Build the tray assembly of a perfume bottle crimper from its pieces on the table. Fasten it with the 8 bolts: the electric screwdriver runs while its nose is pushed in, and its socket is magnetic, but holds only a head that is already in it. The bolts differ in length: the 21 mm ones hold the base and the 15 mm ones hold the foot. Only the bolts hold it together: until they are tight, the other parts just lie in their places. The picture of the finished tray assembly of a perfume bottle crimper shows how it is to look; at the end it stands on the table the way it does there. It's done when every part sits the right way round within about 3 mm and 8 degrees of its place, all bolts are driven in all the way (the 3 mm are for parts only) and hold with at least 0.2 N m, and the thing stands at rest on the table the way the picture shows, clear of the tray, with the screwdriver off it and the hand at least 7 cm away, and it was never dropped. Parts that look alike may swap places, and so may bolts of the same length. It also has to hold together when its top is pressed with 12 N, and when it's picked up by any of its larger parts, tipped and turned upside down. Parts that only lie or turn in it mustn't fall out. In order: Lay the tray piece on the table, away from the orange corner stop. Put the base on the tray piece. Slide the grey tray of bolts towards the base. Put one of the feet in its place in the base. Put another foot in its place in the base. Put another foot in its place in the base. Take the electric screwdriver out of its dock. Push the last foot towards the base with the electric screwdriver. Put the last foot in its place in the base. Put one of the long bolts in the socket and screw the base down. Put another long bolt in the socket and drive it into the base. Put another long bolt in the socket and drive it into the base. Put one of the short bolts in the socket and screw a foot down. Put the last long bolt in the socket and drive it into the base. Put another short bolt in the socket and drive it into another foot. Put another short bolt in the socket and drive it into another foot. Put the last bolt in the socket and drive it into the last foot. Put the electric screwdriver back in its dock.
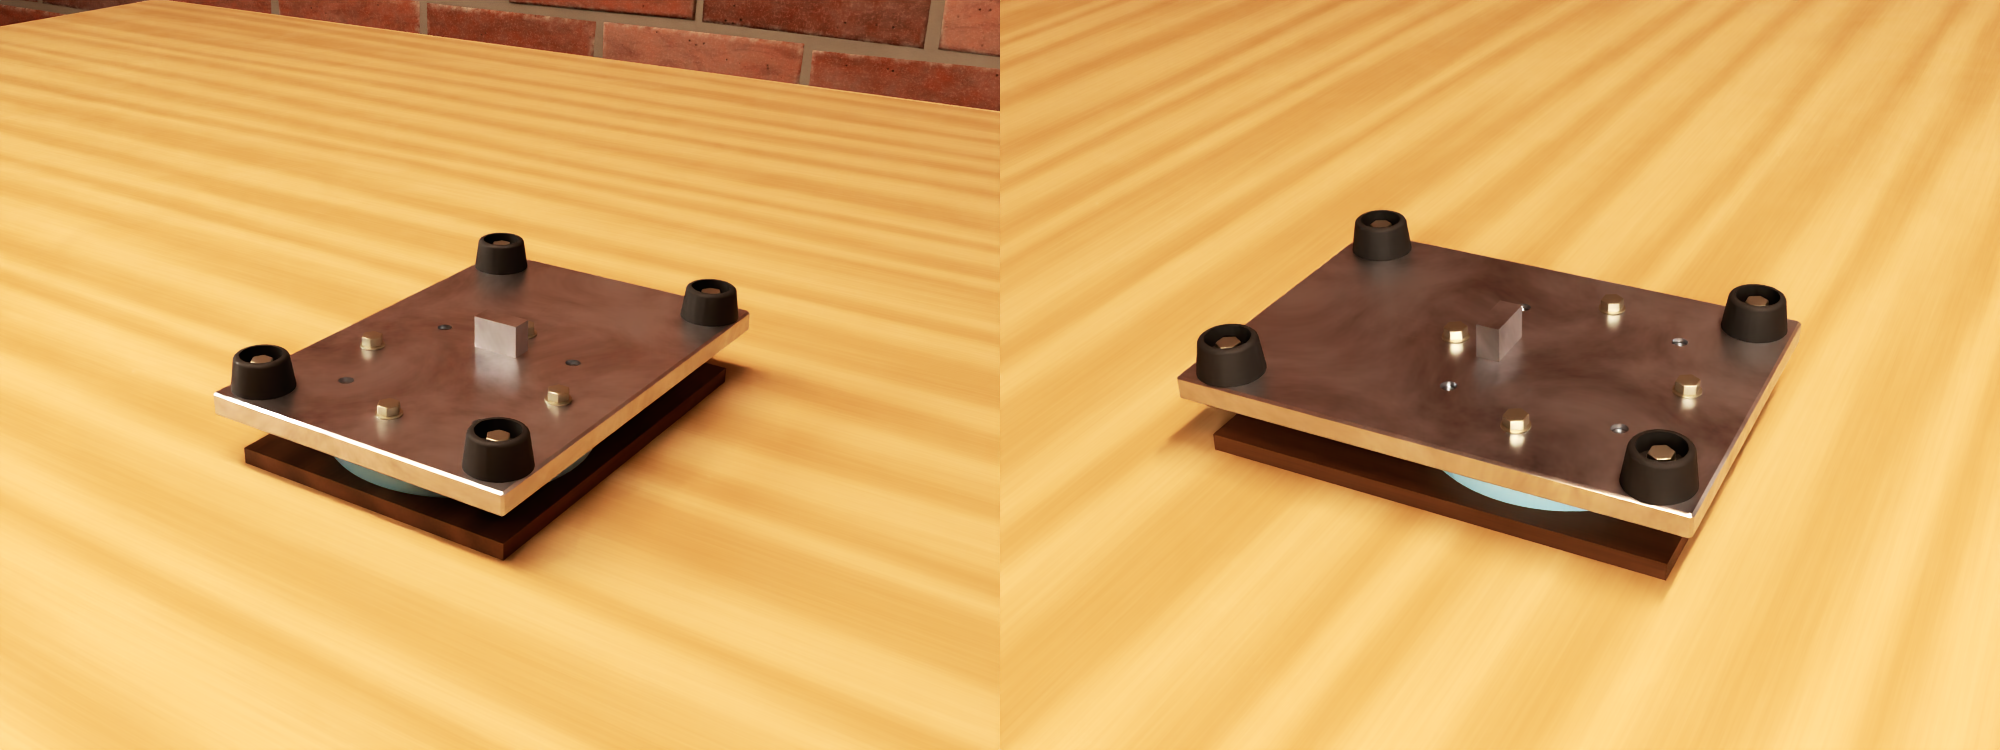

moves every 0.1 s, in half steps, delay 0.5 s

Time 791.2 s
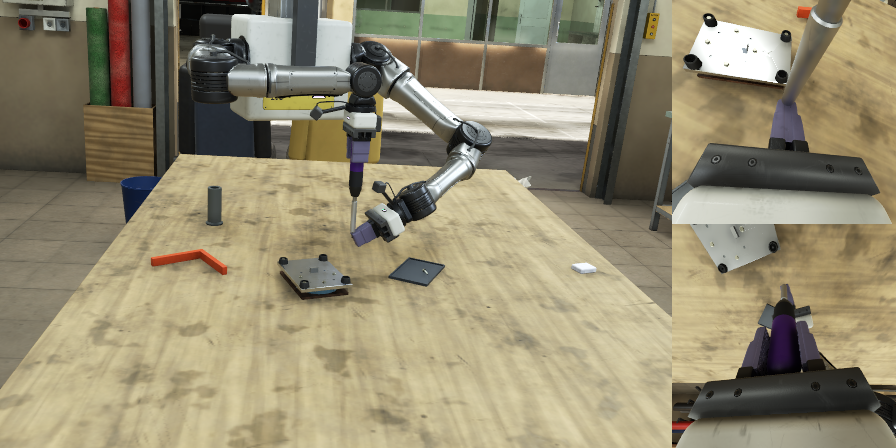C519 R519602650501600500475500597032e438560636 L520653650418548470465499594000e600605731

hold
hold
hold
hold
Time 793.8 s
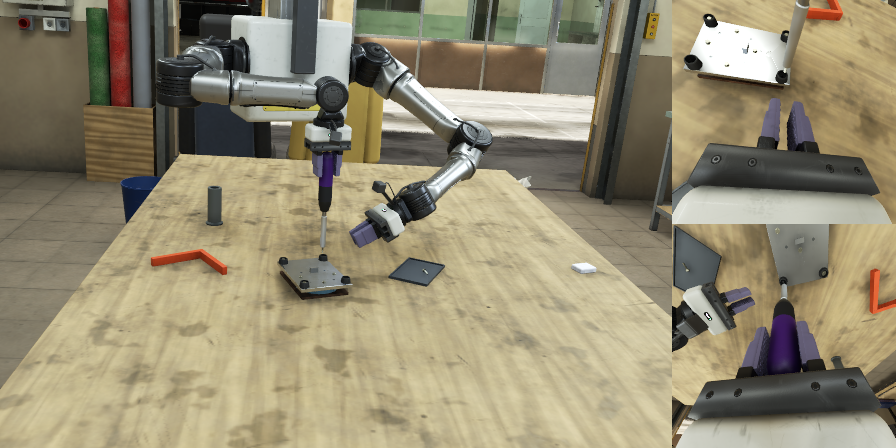C519 R501610643501600501406501465032e420563634 L520653650418548470465499594013e600605731

hold
hold
hold
hold
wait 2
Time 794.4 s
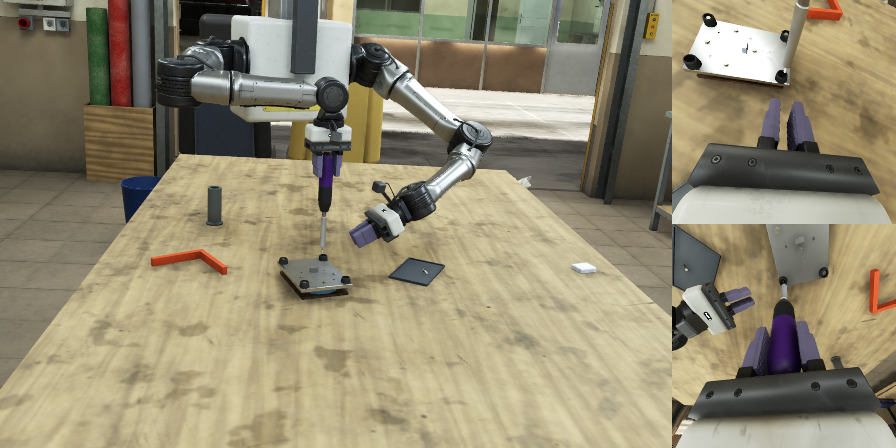C519 R501610643501600501406501465032e420563634 L520653650418548470465499594013e600605731

hold
hold
hold
hold
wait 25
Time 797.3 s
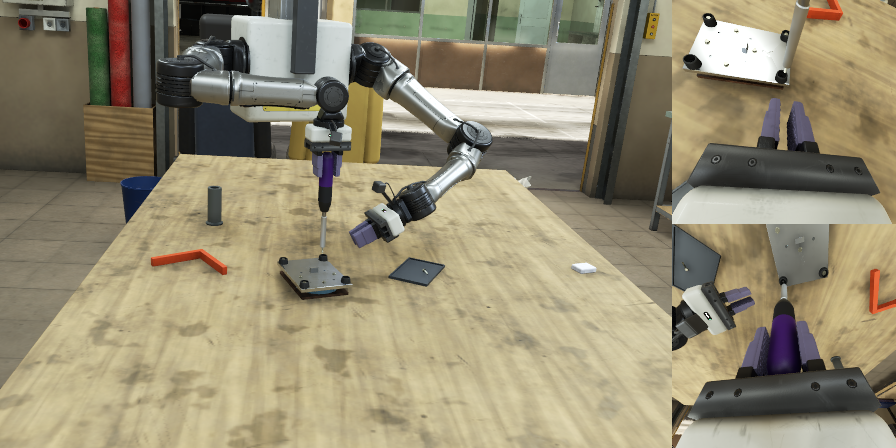C519 R501610643501600501406501465032e420563634 L520653650418548470465499594013e600605731

R500500498
R503502497
R503506497
R502508499498500500500
R500508498
R500508500
R500506500
R500504500
R500506502
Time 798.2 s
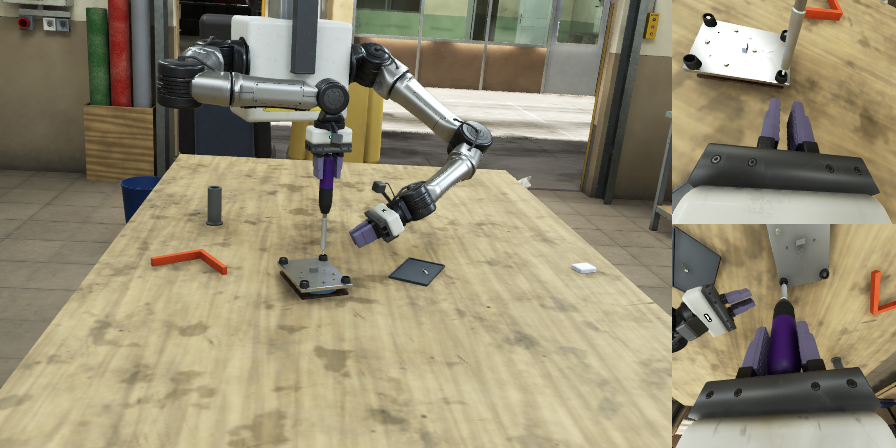C519 R502612642501600501406501465032e420563634 L520653650418548470465499594013e600605731

R497508503
R497508503
R497510503
hold
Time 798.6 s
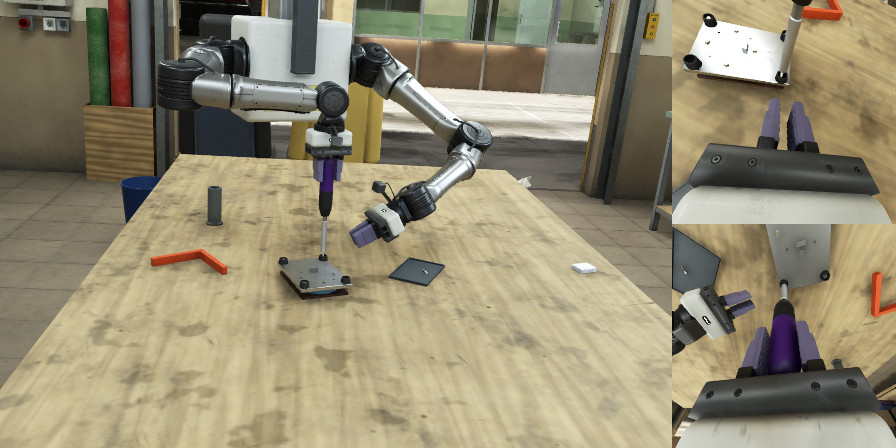C519 R502613642501600500406501465032e420564634 L520653650418548470465499594013e600605731

hold
hold
hold
hold
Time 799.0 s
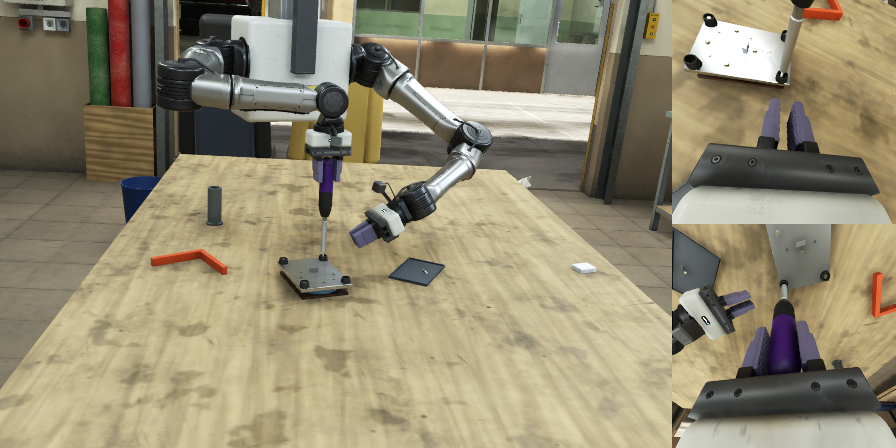C519 R502613642502600500406502465032e420564634 L520653650418548470465499594013e600605731

hold
hold
hold
hold
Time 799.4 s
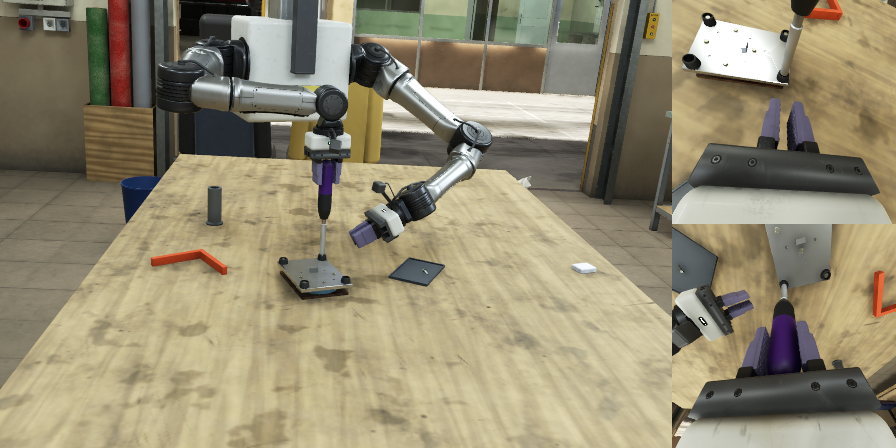C519 R501615643501600500406501465032e420565634 L520653650417548470465499594013e600605731

hold
hold
hold
hold
hold
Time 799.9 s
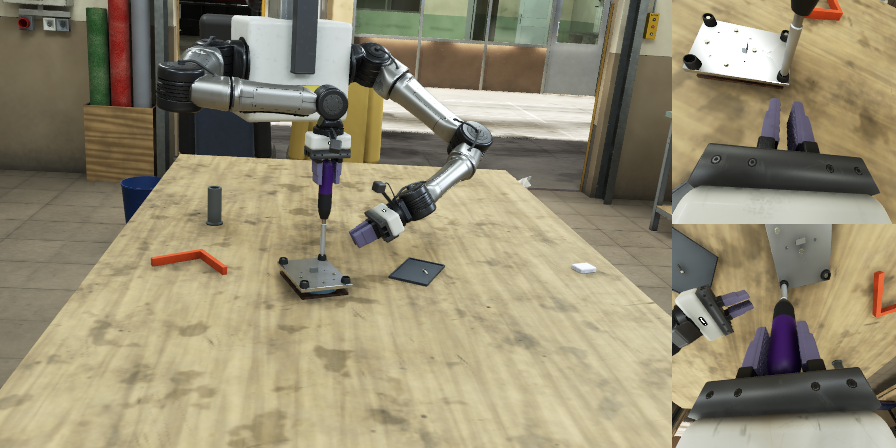C519 R501615643501600500406501465032e420565634 L520653650418548470465499594013e600605731

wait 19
L500500494
L499500485
L502498467
R502500500 L505498448
L500498432
L497500427500500498500
R498498500 L489500427501500494497
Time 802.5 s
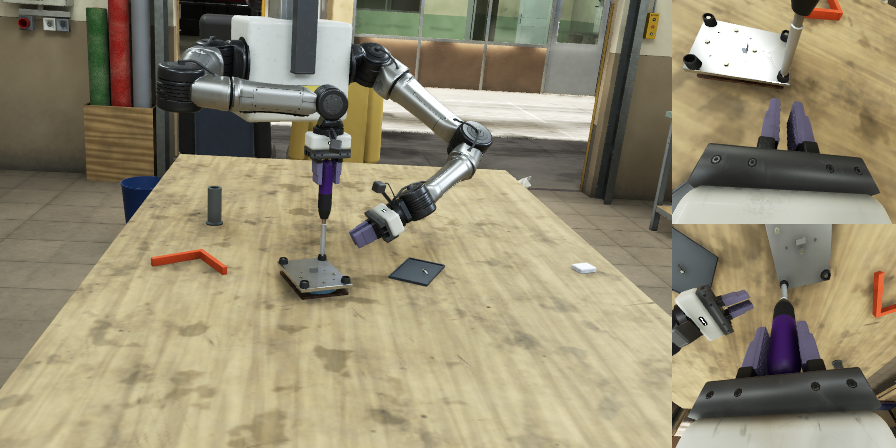C519 R501615643501600500406501465032e420565634 L520653650417548470465499594013e599606730

R496498499 L476502432503500488507
L461504441504500483490
R497498497 L450504451508500477500
R499498498 L444502459508498475496
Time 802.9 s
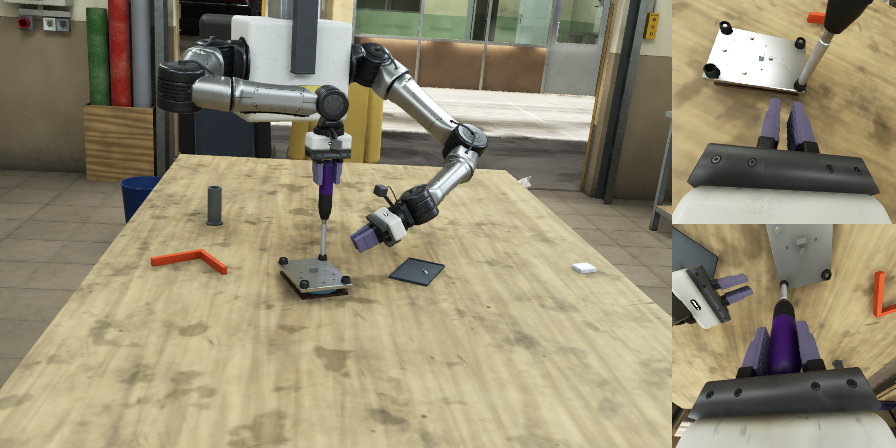C519 R502615643501600500406501465032e420565634 L520652638417548470465499594013e592607721

R501498496 L441502465509498473500
R504498499 L449510473508500477500
R504500499 L465524483506500485500e453482464
R504500501 L483532494504500493497
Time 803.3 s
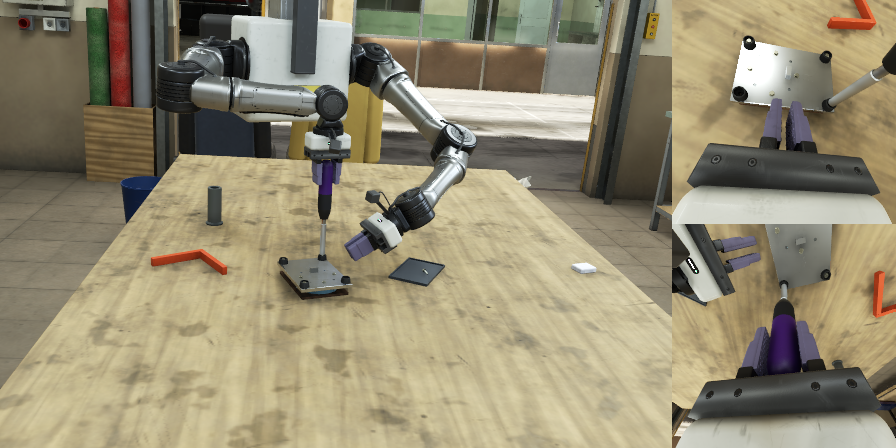C519 R501615643501600500406501465032e420565634 L514653625422556472466499594010e582602707

R503500505 L494526499501500496500
L500518500
R499500504 L502512500500500500497
R495500503 L502508500
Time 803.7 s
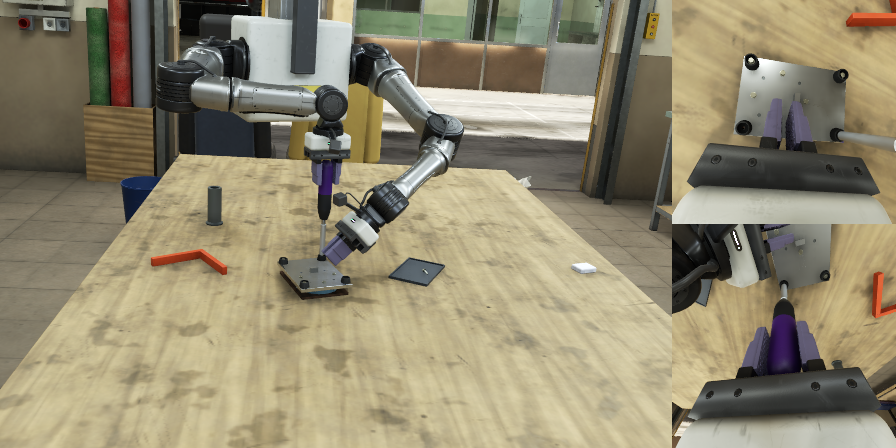C519 R501615642501600500406501465032e420565634 L503655618433570476465499594002e571595697

R494500500 L500504500
hold
R497500497
R499500496
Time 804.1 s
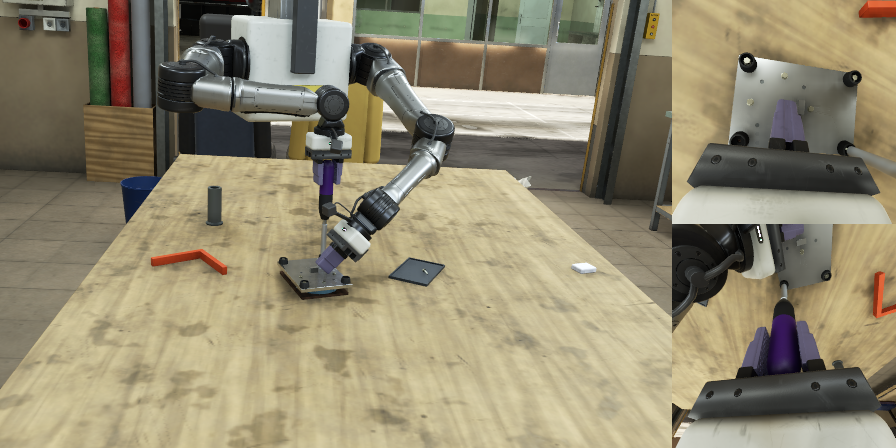C519 R502615643501600500406501465032e421565634 L502660618435572477465499594000e568597696

R501500494
R505502497
R504502499
R504502501
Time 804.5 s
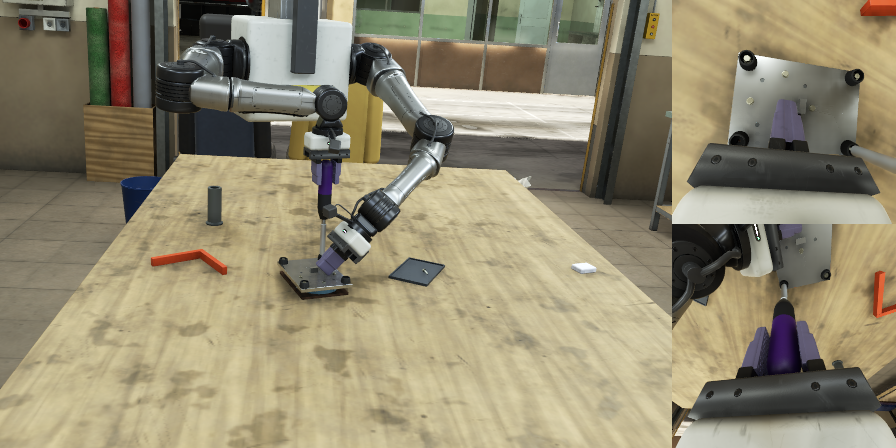C519 R501615643502600500406502465032e419565634 L502660618434572477465499594000e568597696

R501502502
R500502502
R498502501
R498502501
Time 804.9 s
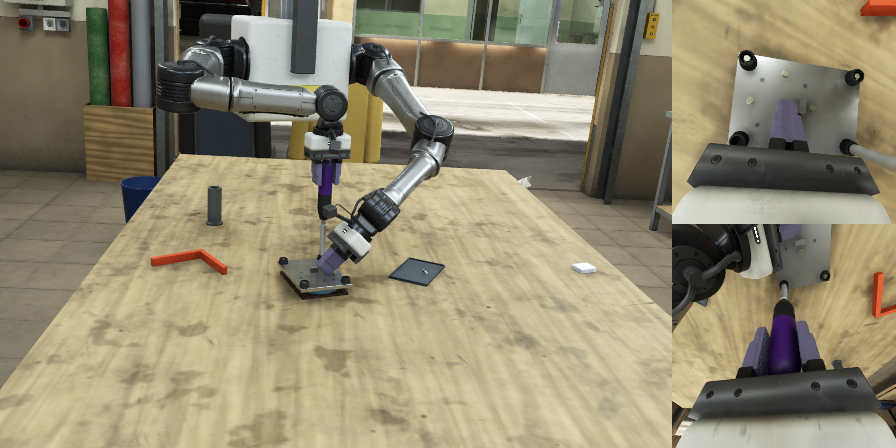C519 R501615642501600501406501465032e420565634 L502660617434572477465499594000e568597696

R500504502
R500506502
R500506502
R500508502
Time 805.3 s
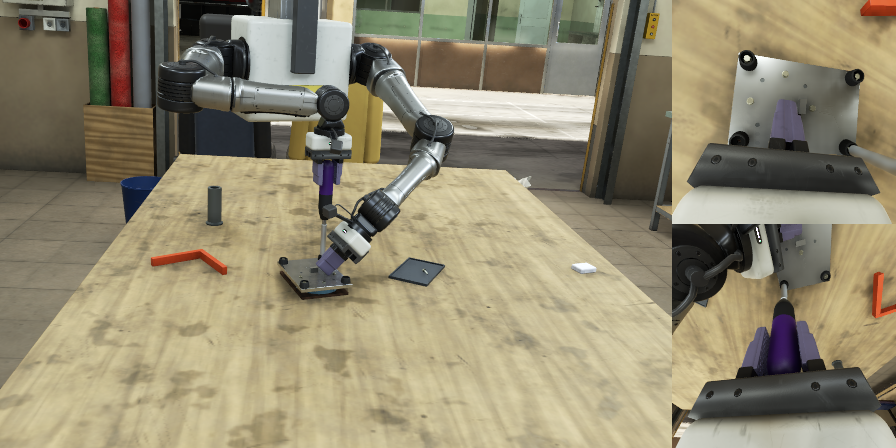C519 R502615642501600500406501465032e420565634 L502660617434572477465499594000e568597696

hold
R500510502
R500510502
hold
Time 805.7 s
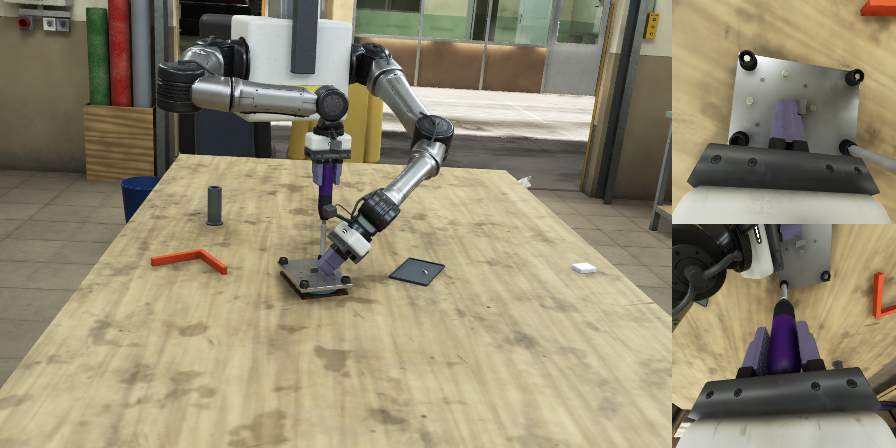C519 R501615643501600500406501465032e420565634 L502660617434572477465499594000e568597696

R500508502
hold
R499510504
hold
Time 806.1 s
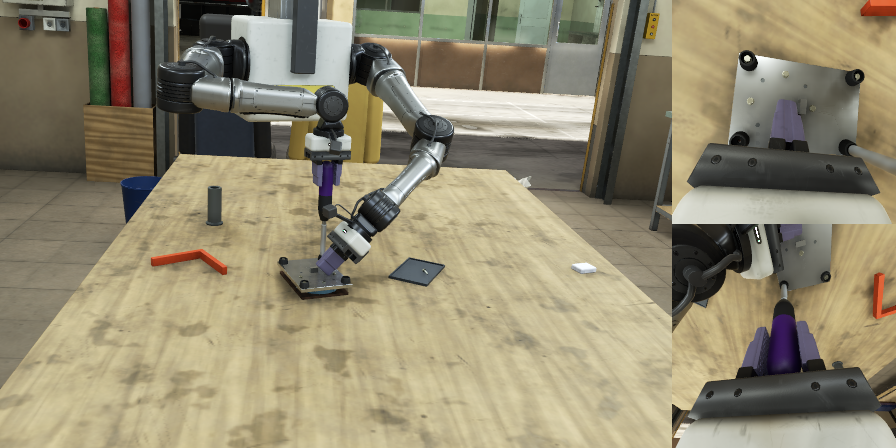C519 R501616642501600499406501465032e420566634 L502660617434572477465499594000e568597696

hold
hold
hold
R499508504
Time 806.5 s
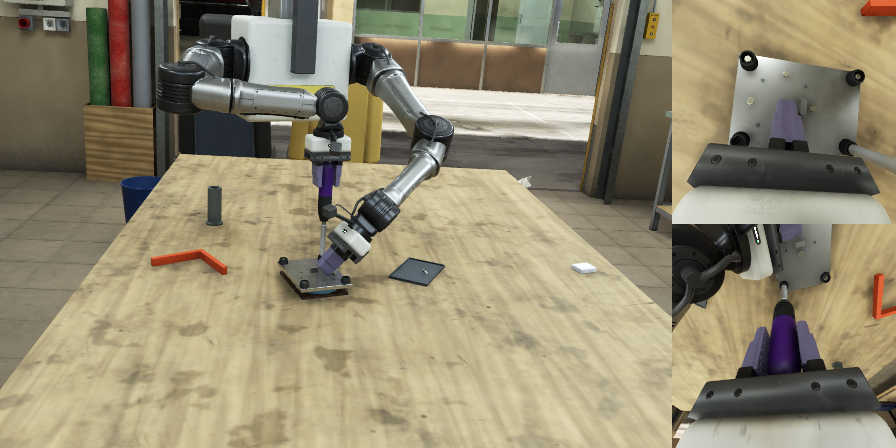C519 R502616642501600500406501465032e420566634 L502660617434572477465499594000e568597696

hold
R499510504
hold
hold
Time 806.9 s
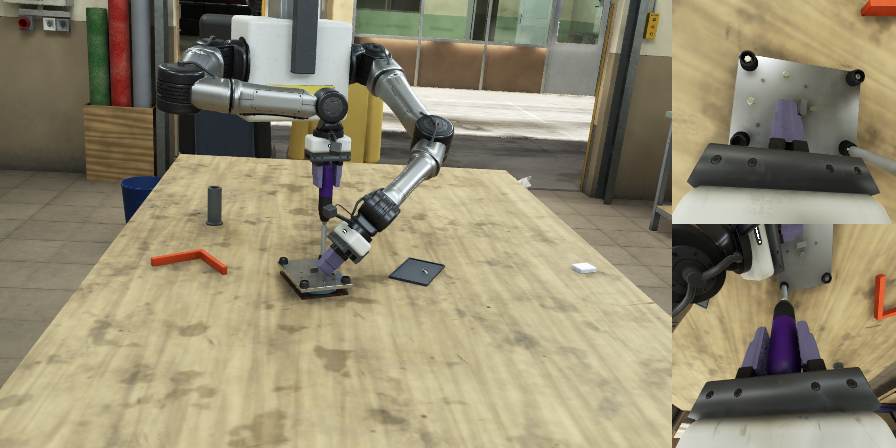C519 R502616642502600499406501465032e420566634 L502660617434572477465499594000e568597696

hold
R501512504
hold
hold
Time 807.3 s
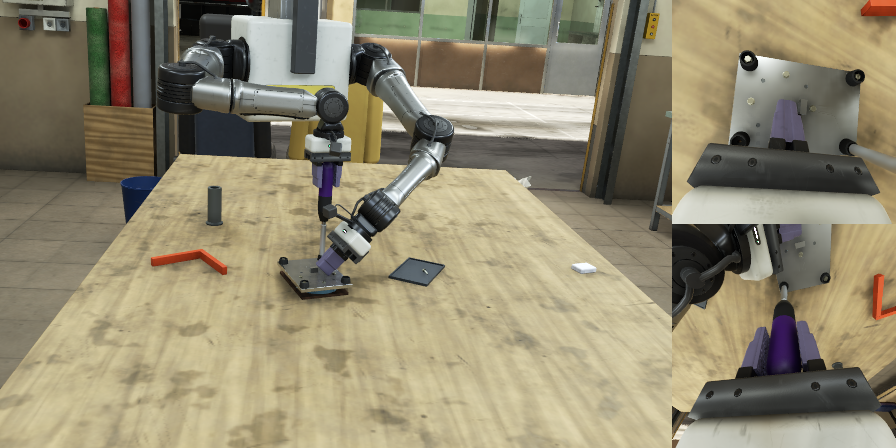C519 R501616642501600499406501465032e420566634 L502660617434572477465499594000e568597696

hold
hold
R499514504
hold
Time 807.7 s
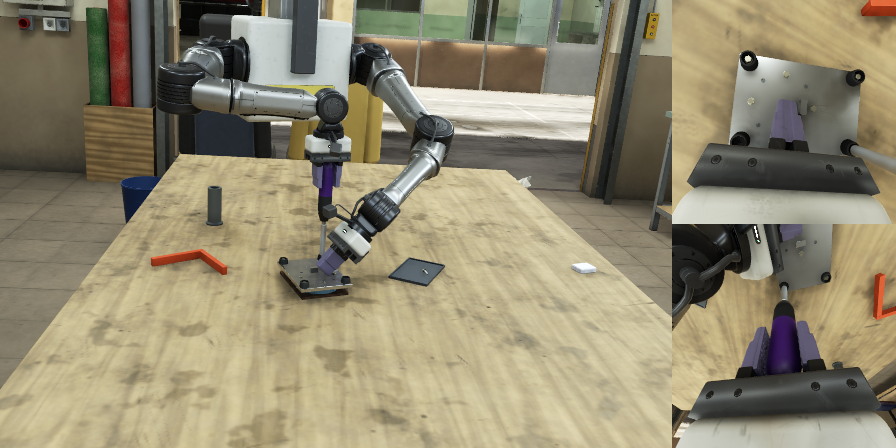C519 R502616642501600500406501465032e420566634 L502660617435572477465499594000e568597696

hold
hold
hold
R499516506
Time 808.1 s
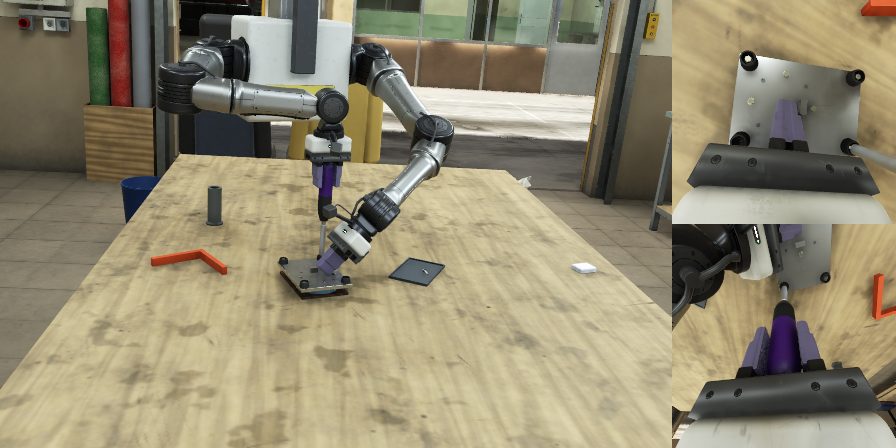C519 R502616642501600499406501465032e420566634 L502660617434572477465499594000e568597696

R499514506
hold
hold
hold
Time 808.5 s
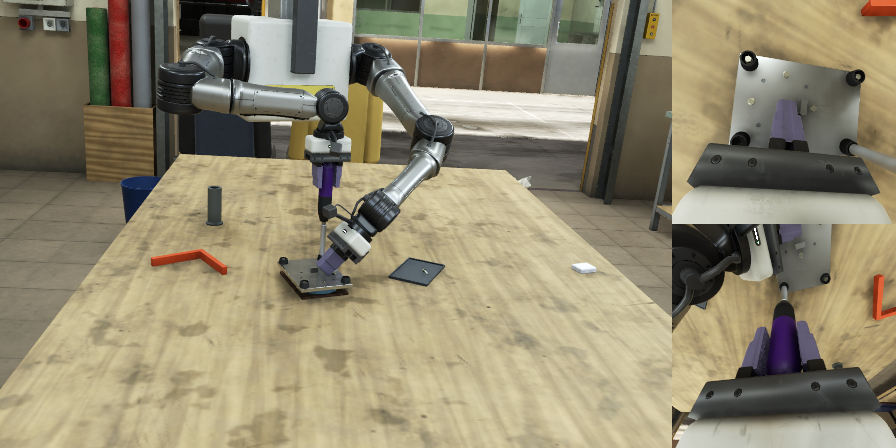C519 R502616642501600499406501465032e420566634 L502660617434572477465499594000e568597696

hold
hold
hold
hold
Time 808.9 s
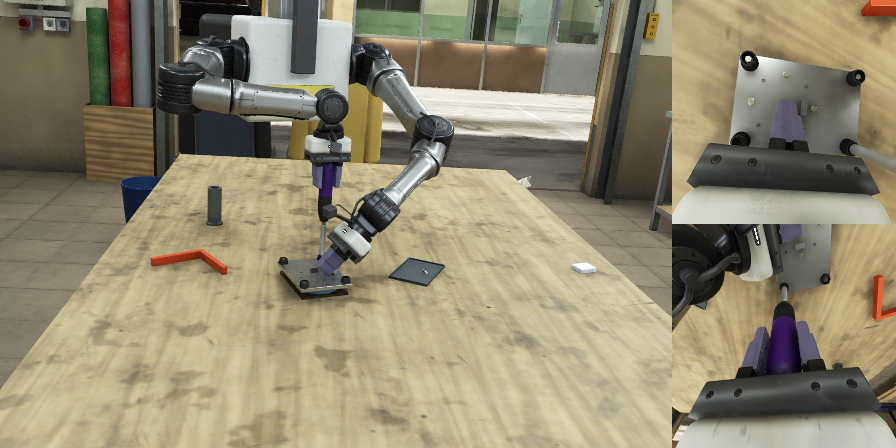C519 R502617642501600499406501465032e420566634 L502660617434572477465499594000e568597696

hold
hold
hold
hold
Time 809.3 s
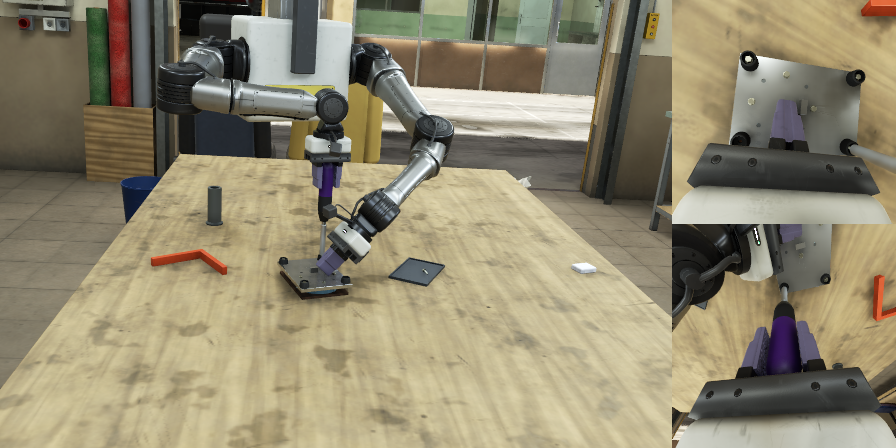C519 R502617642501600499406501465032e420566634 L502660617434572477465499594000e568597696

hold
hold
hold
hold
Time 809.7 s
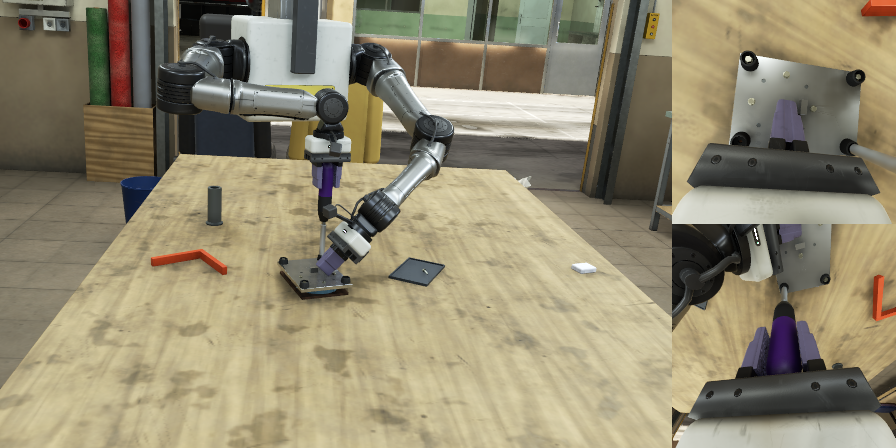C519 R502617642501600499406501465032e420566634 L502660617434572476465499594000e568597696

hold
hold
hold
hold
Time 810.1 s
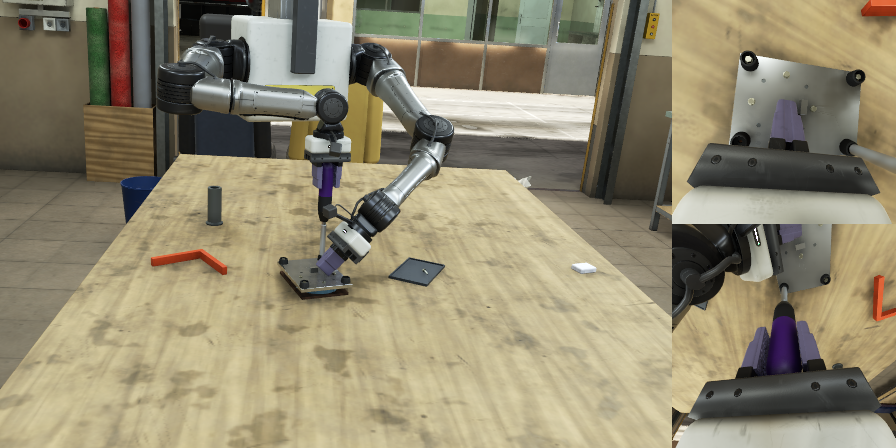C519 R501617642501600499406500465032e420566634 L502660617435572477465499594000e568597696

hold
hold
hold
R499508506
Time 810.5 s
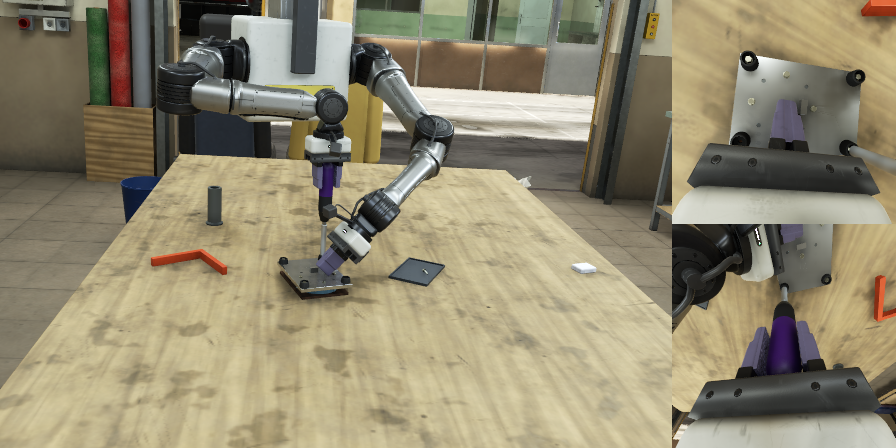C519 R502617642502600499406501465032e420566634 L502660617434572476465499594000e568597696

R499500506
R497492505
R497486505
R499478506
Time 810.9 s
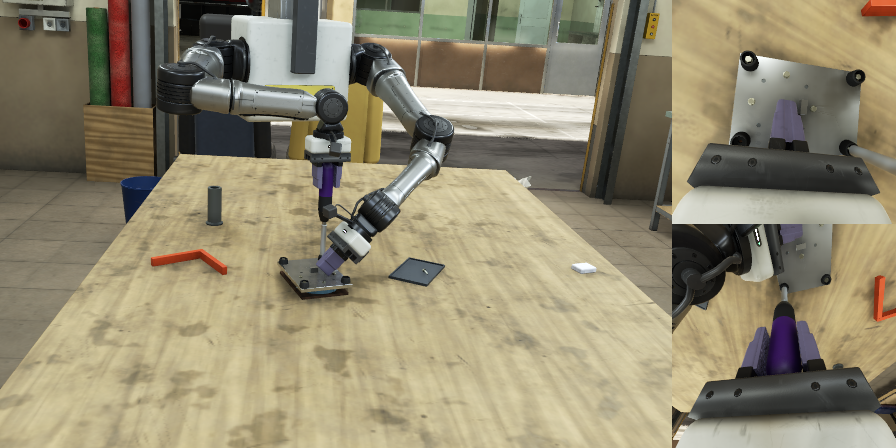C519 R502617642502600498406501465032e420566634 L502660617434572477465499594000e568597696

R499470504
R502474500 L499500504
R500480500 L499492504
R500486500 L500478502
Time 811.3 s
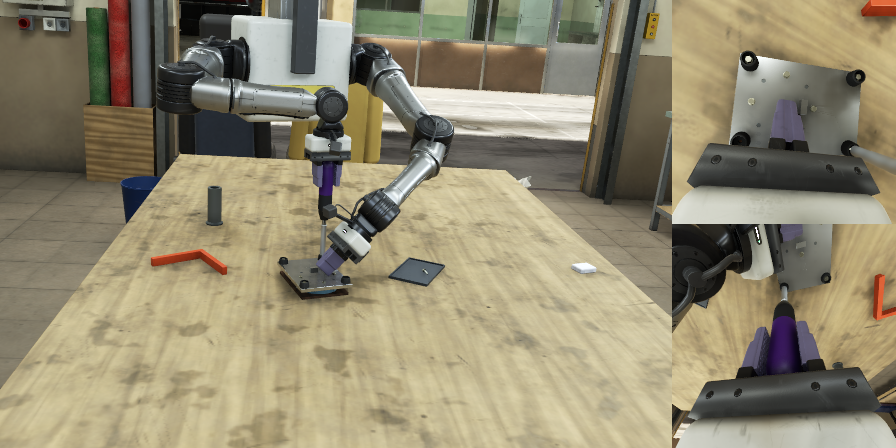C519 R501616642502600499406502465032e420566634 L502660617434572476465499594000e568597696

R500494498 L500468498
L499468498
L500478498
L500480502
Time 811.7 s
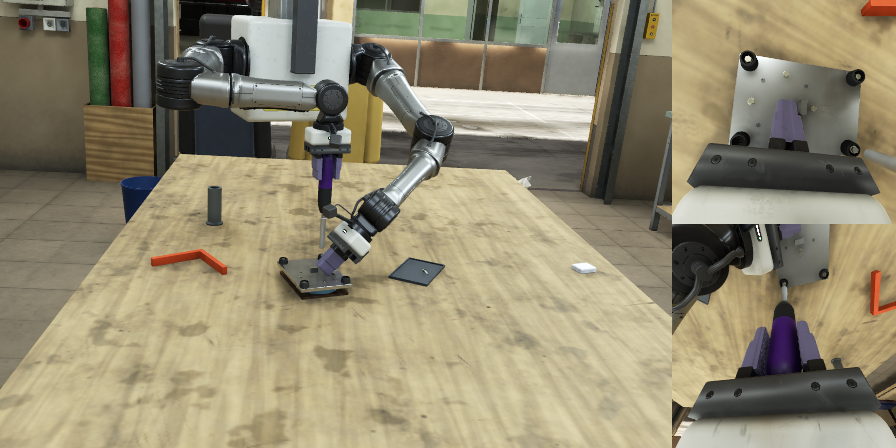C519 R501611643501600500406501465032e420563634 L502660618435572477465499594000e569597696

L501476502500500500514
L511472515499500504507
L522474536495500511511
L535484560493500519500
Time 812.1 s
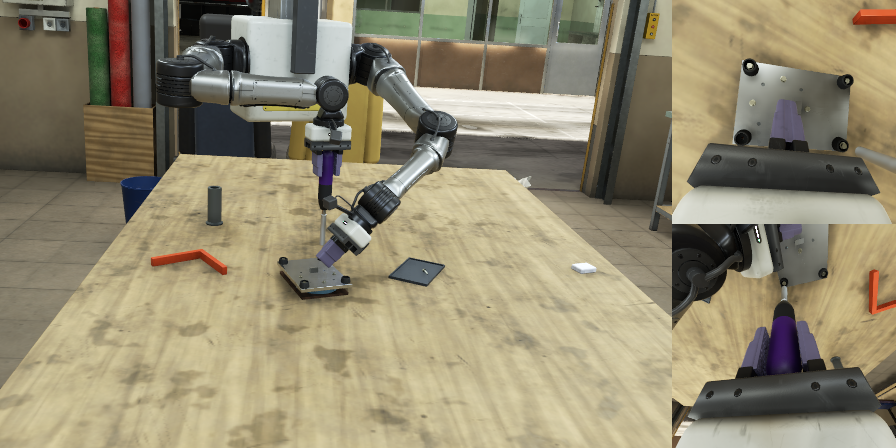C519 R501610643501600500406501465032e420563634 L502654617435572476465499594000e571593696

L544500579492500523500
L549512584491500527500
R500498500 L551518587491500527500
L546522579490500524500
